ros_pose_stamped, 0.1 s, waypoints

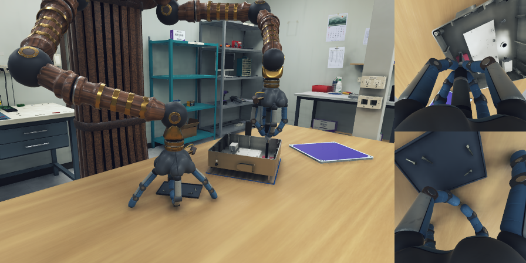R 627 -195 764, -1 0 -100, 85 -53 0, 9, tips 0 -15 162, 133 0 167, 0 15 162, -132 -2 168. L 699 243 932, 1 2 -100, -71 -71 -2, 22, tips 0 20 177, 19 -1 177, 1 -22 178, -24 1 179. Base. Camera 1220 -706 1198, -67 70 -25, 72 70 1
right_pose: {position: {x: 0.6269, y: -0.1951, z: 0.7640}, orientation: {x: -0.874, y: -0.485, z: 0.003, w: 0.001}}
right_gripper: {position: 0.0095}
right_thumb: {thumb_x: 0.0000, thumb_y: -0.0145, thumb_z: 0.1623}
right_index: {index_x: 0.1334, index_y: -0.0003, index_z: 0.1669}
right_middle: {middle_x: 0.0003, middle_y: 0.0146, middle_z: 0.1622}
right_ring: {ring_x: -0.1324, ring_y: -0.0019, ring_z: 0.1679}
left_pose: {position: {x: 0.6985, y: 0.2426, z: 0.9318}, orientation: {x: -0.924, y: 0.383, z: 0.002, w: 0.012}}
left_gripper: {position: 0.0225}
left_thumb: {thumb_x: 0.0000, thumb_y: 0.0205, thumb_z: 0.1773}
left_index: {index_x: 0.0189, index_y: -0.0006, index_z: 0.1772}
left_middle: {middle_x: 0.0007, middle_y: -0.0216, middle_z: 0.1775}
left_ring: {ring_x: -0.0238, ring_y: 0.0007, ring_z: 0.1790}
base: {forward: 0.0000, left: 0.0000, turn_left: 0.000}

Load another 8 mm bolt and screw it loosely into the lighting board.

right_pose: {position: {x: 0.6254, y: -0.1991, z: 0.7772}, orientation: {x: -0.856, y: -0.517, z: 0.004, w: 0.001}}
right_gripper: {position: 0.0052}
right_thumb: {thumb_x: 0.0000, thumb_y: -0.0115, thumb_z: 0.1603}
right_index: {index_x: 0.1440, index_y: -0.0004, index_z: 0.1592}
right_middle: {middle_x: 0.0003, middle_y: 0.0106, middle_z: 0.1592}
right_ring: {ring_x: -0.1433, ring_y: -0.0003, ring_z: 0.1598}
left_pose: {position: {x: 0.6984, y: 0.2433, z: 0.9324}, orientation: {x: -0.924, y: 0.381, z: 0.000, w: 0.010}}
left_gripper: {position: 0.0082}
left_thumb: {thumb_x: 0.0000, thumb_y: -0.0024, thumb_z: 0.1624}
left_index: {index_x: -0.0131, index_y: -0.0007, index_z: 0.1532}
left_middle: {middle_x: -0.0021, middle_y: 0.0114, middle_z: 0.1545}
left_ring: {ring_x: 0.0132, ring_y: 0.0003, ring_z: 0.1529}
base: {forward: 0.0000, left: 0.0002, turn_left: 0.000}
